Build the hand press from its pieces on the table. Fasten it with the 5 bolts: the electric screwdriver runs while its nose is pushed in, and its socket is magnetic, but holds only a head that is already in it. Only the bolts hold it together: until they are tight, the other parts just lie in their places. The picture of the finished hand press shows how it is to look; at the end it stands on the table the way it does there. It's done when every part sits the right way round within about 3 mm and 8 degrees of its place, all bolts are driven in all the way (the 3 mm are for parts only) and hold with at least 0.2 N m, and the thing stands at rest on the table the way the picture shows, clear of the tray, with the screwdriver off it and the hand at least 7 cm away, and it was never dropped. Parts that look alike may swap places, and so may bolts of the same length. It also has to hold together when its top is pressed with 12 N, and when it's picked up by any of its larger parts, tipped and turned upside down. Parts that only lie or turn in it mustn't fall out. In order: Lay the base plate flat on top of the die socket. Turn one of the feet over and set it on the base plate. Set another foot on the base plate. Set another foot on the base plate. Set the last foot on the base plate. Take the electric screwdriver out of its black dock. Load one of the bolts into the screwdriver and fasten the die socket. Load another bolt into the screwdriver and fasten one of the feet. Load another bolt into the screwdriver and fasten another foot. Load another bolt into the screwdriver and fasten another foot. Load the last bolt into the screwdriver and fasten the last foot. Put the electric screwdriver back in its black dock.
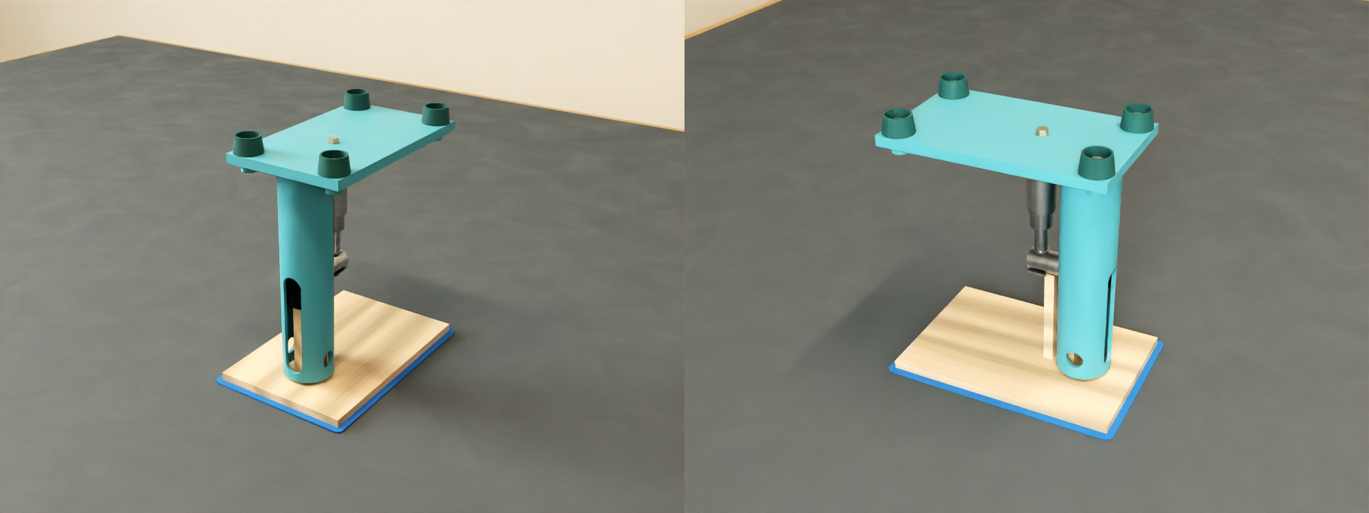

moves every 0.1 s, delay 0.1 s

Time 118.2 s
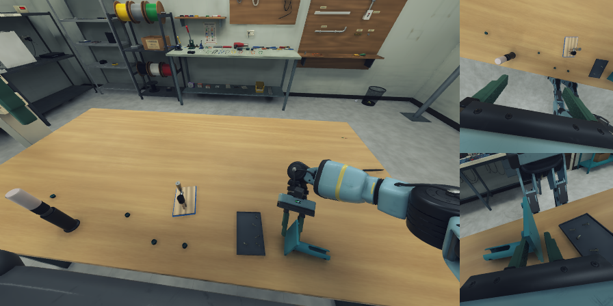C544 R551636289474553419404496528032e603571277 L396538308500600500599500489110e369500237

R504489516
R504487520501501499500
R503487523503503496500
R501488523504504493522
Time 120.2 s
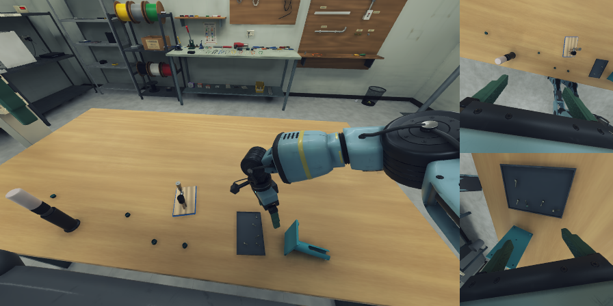C544 R537632304534590473485534593098e576541290 L396538308500600500599500489110e369500238

R509506482512513477500e477502503
R509506481512514478500e480510502
R509506482511513479500
R508504485510511481500
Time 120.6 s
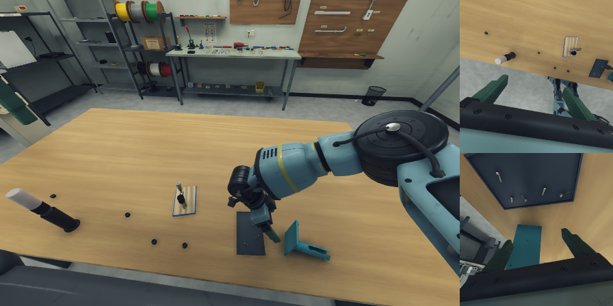C544 R541635296558578479513517598098e566543291 L396538308500600500599500489110e369500238

R507504486508510484500
R505502488507508487500
R504502491505506490500
R503501494503504494500
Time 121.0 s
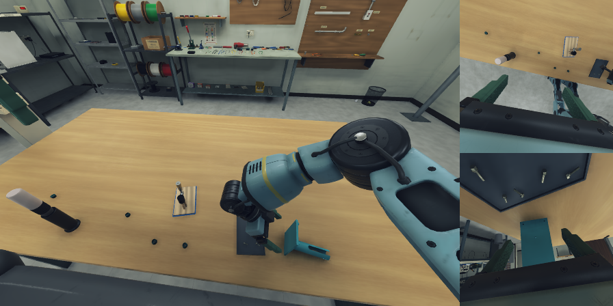C544 R543636291571567479527502596098e559546291 L396538308500600500599500489110e369501238

R501500496502502497500
R500500498
hold
hold
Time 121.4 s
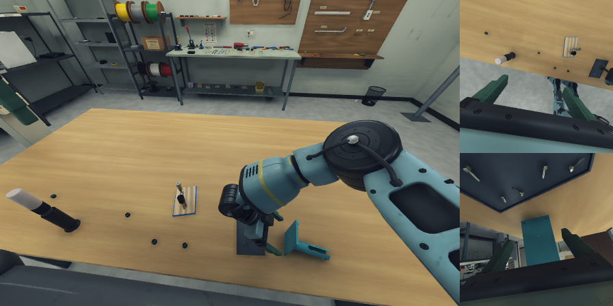C544 R543636290572566478529500596098e558546291 L396538308500600500599500489110e369501238

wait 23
R502501500
R505503499
R508507498e509508501
R511510498e515514500
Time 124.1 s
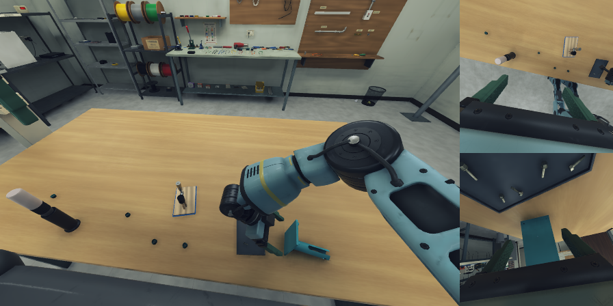C544 R545637289572566478529500596098e560548291 L396538308500600500599500489110e370501238

R514512496
R515513496
R514512495e511510500
R511508497
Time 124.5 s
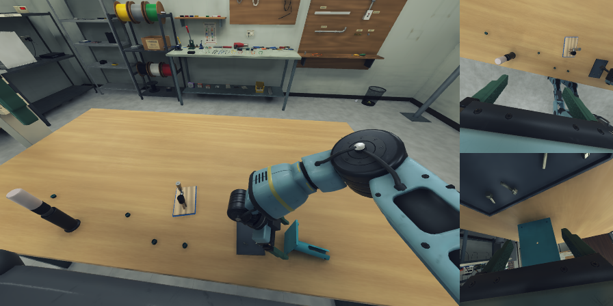C544 R551643288572566478529500596098e566553291 L396538308500600500599500489110e369501238

R507505499e511510499
R504503500
hold
hold
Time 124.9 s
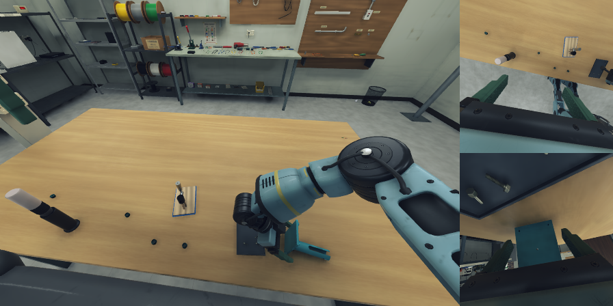C544 R554644287572566478529500596098e569555291 L396538307500600500599500489110e369500237

R500500500500501500460
R500500500500501500460
R500500500500500500460
R500500500500500500460
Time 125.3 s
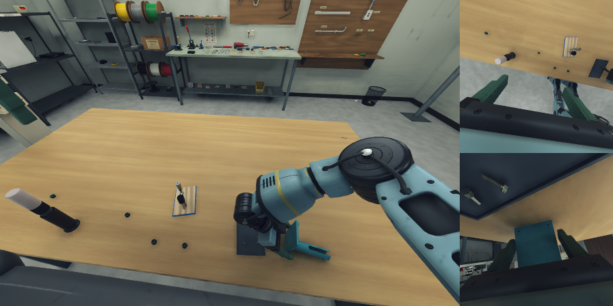C544 R554644287572566478530500596072e569555290 L396538308500600500599500489110e369500237

R500500500500500500490
R500500500500500500490
R500500500500500500490
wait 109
R500499500
R500496500
R500491499
R499484499
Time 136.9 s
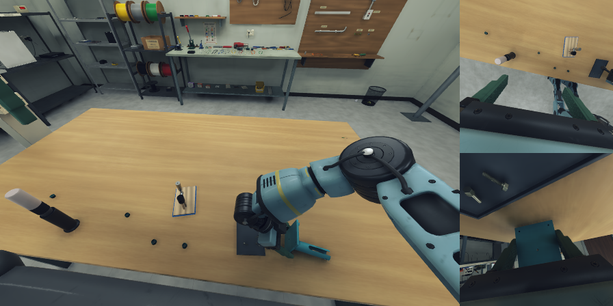C544 R554643287572566478529500596073e570553290 L396538307500600500599500489110e369500237

R497476497
R495470495
R493464493
R491458491
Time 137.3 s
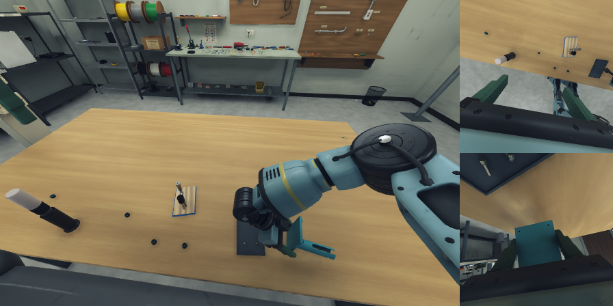C544 R552631285572566478529500596073e572545291 L396538307500600500599500489110e369500237

R490457489
R490459488
R491465490499500499500
R492471492
